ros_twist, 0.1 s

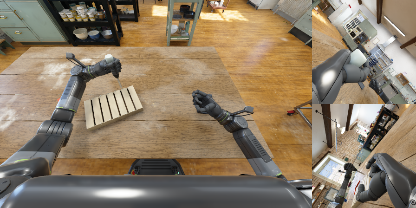R 374 -171 924, -6 98 21, 100 6 0, 30, tips 16 16 107, 16 78 107, 6 44 74, -10 40 66, -21 39 59. L 515 172 1000, -50 -86 11, -87 48 -14, 0, tips 35 -63 103, 20 -37 69, 6 -35 69, -9 -32 65, -22 -30 62. Base. Head 0 53. Camera 103 0 1325, 53 0 -85, 0 -100 0

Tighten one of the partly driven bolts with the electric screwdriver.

right_twist: {linear: {x: 0.000, y: 0.000, z: 0.000}, angular: {x: 0.00, y: 0.00, z: 0.00}}
right_gripper: {position: 0.029}
right_thumb: {thumb_x: 0.000, thumb_y: 0.000, thumb_z: 0.000}
right_index: {index_x: 0.000, index_y: 0.000, index_z: 0.000}
right_middle: {middle_x: 0.000, middle_y: 0.000, middle_z: 0.000}
right_ring: {ring_x: 0.000, ring_y: 0.000, ring_z: 0.000}
right_little: {little_x: 0.000, little_y: 0.000, little_z: 0.000}
left_twist: {linear: {x: -0.005, y: 0.000, z: -0.009}, angular: {x: 0.00, y: 0.00, z: 0.00}}
left_gripper: {position: 0.000}
left_thumb: {thumb_x: 0.000, thumb_y: 0.000, thumb_z: 0.000}
left_index: {index_x: 0.000, index_y: 0.000, index_z: 0.000}
left_middle: {middle_x: 0.000, middle_y: 0.000, middle_z: 0.000}
left_ring: {ring_x: 0.000, ring_y: 0.000, ring_z: 0.000}
left_little: {little_x: 0.000, little_y: 0.000, little_z: 0.000}
cmd_vel: {linear: {x: 0.000, y: 0.000}, angular: {z: 0.00}}
head: {pan: 0.00, tilt: 0.00}
